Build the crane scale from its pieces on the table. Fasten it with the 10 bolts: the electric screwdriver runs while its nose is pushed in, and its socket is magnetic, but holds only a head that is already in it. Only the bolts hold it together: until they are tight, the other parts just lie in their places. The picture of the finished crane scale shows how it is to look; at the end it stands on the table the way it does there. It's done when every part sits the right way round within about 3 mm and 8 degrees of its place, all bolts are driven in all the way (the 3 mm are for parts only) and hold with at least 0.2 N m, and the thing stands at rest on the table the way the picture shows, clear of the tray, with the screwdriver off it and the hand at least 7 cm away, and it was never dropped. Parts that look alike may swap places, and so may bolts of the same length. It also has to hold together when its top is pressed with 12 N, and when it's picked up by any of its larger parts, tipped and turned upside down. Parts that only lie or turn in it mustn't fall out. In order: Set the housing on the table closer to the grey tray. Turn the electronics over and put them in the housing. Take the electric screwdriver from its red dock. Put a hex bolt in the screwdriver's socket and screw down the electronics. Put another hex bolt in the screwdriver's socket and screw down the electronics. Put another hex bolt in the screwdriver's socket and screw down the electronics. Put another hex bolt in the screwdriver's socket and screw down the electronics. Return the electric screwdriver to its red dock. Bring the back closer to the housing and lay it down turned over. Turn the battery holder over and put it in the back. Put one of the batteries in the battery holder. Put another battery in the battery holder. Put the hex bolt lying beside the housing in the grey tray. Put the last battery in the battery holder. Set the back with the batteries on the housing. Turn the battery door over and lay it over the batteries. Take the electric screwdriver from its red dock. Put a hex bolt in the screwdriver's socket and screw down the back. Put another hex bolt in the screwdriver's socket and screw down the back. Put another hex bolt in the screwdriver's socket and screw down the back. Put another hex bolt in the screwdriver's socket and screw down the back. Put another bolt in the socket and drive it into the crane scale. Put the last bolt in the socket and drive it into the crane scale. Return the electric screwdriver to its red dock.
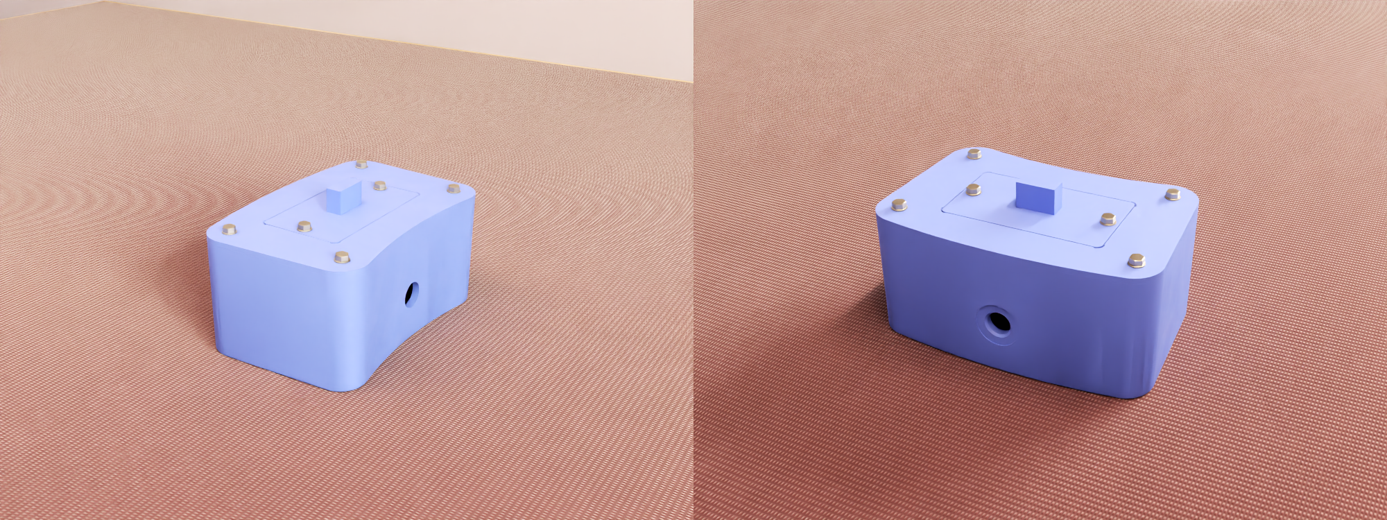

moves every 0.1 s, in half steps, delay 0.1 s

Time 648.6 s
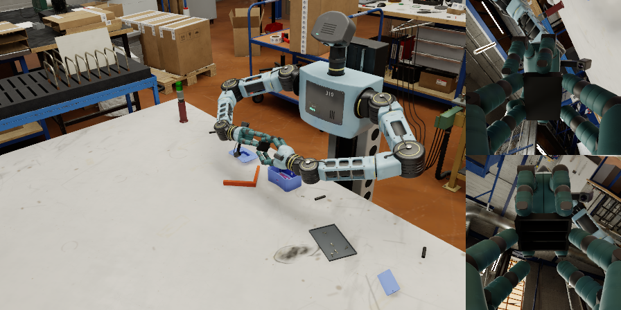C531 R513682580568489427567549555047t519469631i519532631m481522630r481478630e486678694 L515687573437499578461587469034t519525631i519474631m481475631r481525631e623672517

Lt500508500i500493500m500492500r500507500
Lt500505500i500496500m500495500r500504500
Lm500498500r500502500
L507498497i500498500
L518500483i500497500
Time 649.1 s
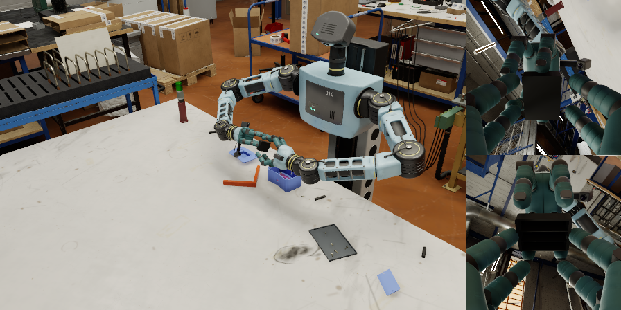C531 R513682580568489427567549555047t519469631i519532631m481522630r481478630e486678694 L515687573437499578461587469046t519532631i519470631m481468631r481531631e623672517

L531500465
L545502448i500499500
R500500508503498507500 L550500440489504506500
R495506524508496520500 L545498446464508517500
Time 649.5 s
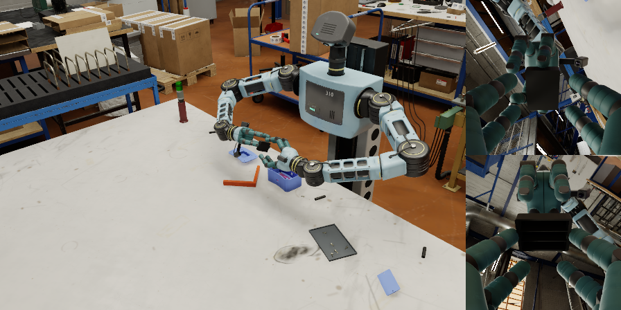C531 R513682580568489427567549555047t519469631i519532631m481522630r481478630e486678694 L519687569437499578461587469049t519532631i519467631m481468631r481532631e627671517

R490512549515490538500 L539494455437514529500
R483520576521486559500 L534494462417516537500
R477524595526482574500 L532494463411518540500
R476530605531478583500 L532496463408520541500
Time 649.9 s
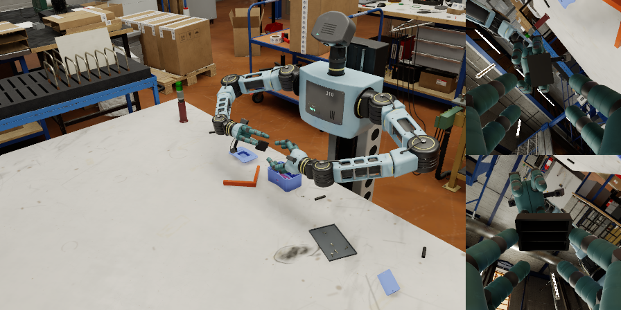C531 R512684586571505430556556561047t519469631i519532631m481522630r481478630e486672699 L526687560440512579449570451049t519532631i519467631m481468631r481532631e633667518

R475532607534478586500 L532496463408524541500
R475532609534476588500 L529496465411534540500
R473532609536472586500 L527496467414542536500
R473530609540462579500 L526496468416548533500
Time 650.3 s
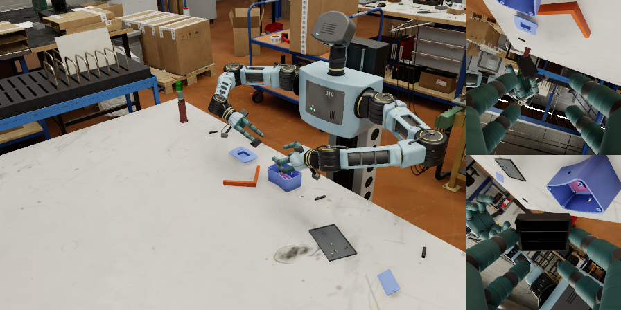C531 R509690603566548442521562575047t519469631i519532631m481522630r481478630e489662709 L531687554444538574430526434049t519532631i519467631m481468631r481532631e637662518

R471530606545454574500 L528496469417550531500e492472498
R471532606550448569500 L529496467417552529500
R471532606550446567500 L531496467419556527500
R473534607553446565500 L531496465424564522500
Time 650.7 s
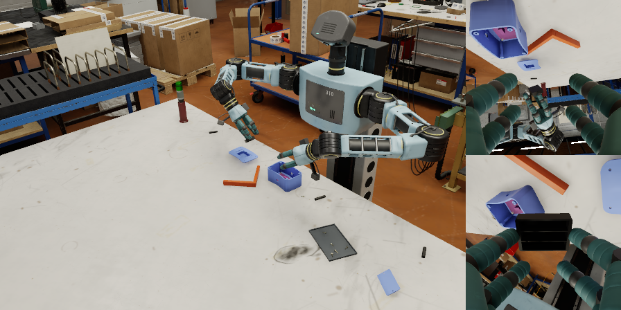C531 R505695618551579465485548586046t519470631i519532631m481522630r481478630e491657712 L534687549453559566414488449049t519532631i519467631m481468631r481532631e637658518

R477538599549450561500 L531496465428570517500
R482550580541458551500 L531496467430574513500
R489564557530468536500 L531496467433576511500
R496576532 L531496467435578508500
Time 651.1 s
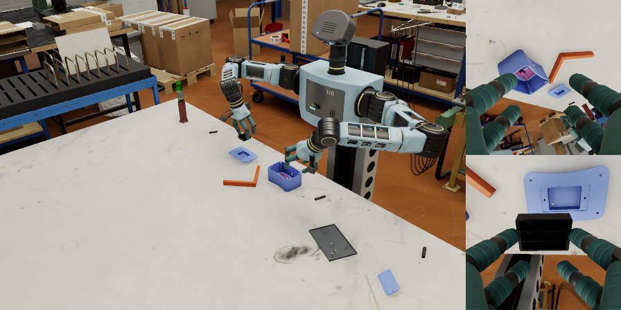C531 R500703637522598503447509584046t519470631i519532631m481522630r481478630e490655711 L540687542467580549407462499049t519532631i519467631m481468631r481532631e634655517

R499580514 L530496469438582504500e474476499
R501576504e495514493 L528496471444586497500
R502562502 L528496471449588492500
R502538502 L528496471452590487500
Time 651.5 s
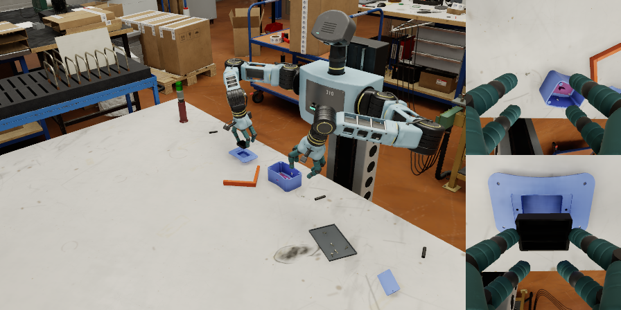C531 R499716641513598512440498580046t519470631i519532631m481522630r481478630e489658710 L545687537481594530420468551049t519532631i519467631m481468631r481532631e631652517

R502518502 L528498471454586485500
L525498474458578486500
L522500482468562488500
L514500489479540492500
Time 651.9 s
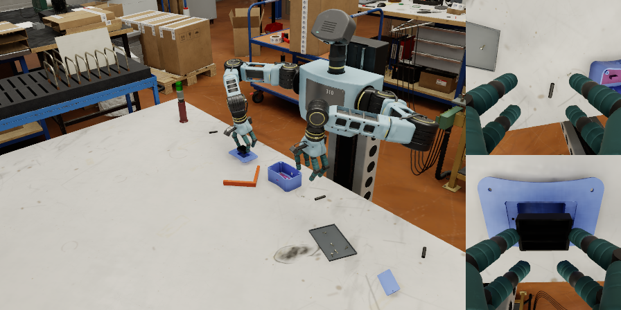C531 R499721641513598512440498580046t519470631i519532631m481522630r481478630e489659710 L549687531497600509453491588049t519532631i519467631m481468631r481532631e626649517

hold
hold
hold
hold
